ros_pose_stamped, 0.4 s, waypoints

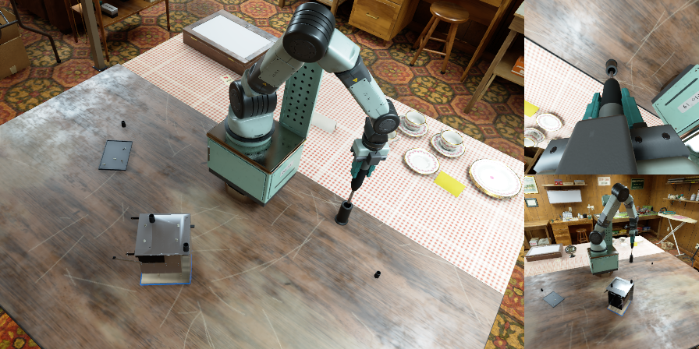R -79 341 253, 0 1 -100, 71 -71 0, 35. Camera 862 542 1198, -58 -33 -75, -59 80 10
pose: {position: {x: -0.0786, y: 0.3411, z: 0.2528}, orientation: {x: -0.924, y: -0.383, z: -0.001, w: 0.003}}
gripper: {position: 0.0349}

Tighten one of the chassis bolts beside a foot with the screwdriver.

pose: {position: {x: -0.0779, y: 0.3411, z: 0.2723}, orientation: {x: -0.924, y: -0.382, z: -0.001, w: 0.003}}
gripper: {position: 0.0000}
